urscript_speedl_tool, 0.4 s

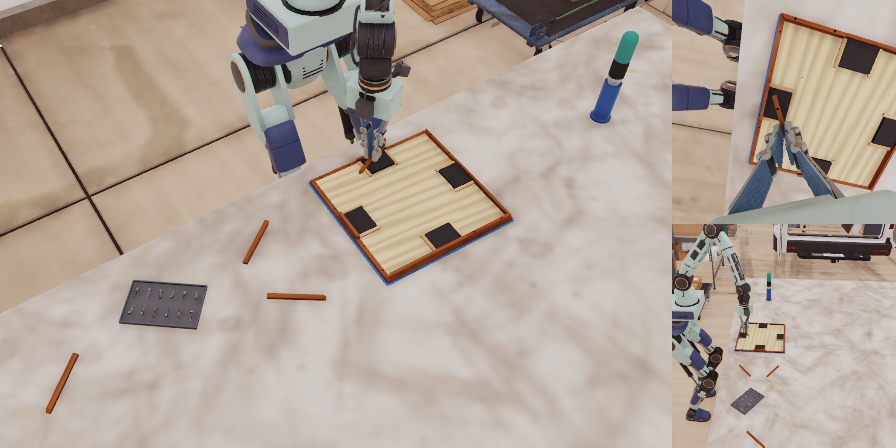R 65 1018 1025, 1 100 0, 87 -1 -50, 5. Base. Camera 1099, -1 78 63, 100 1 0

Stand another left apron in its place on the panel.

speedl(in_tool([-0.077, -0.155, 0.049, 0.02, 0.00, 1.05]), a=5)
rq_move(255)
set_base([0.000, 0.000, 0.000])
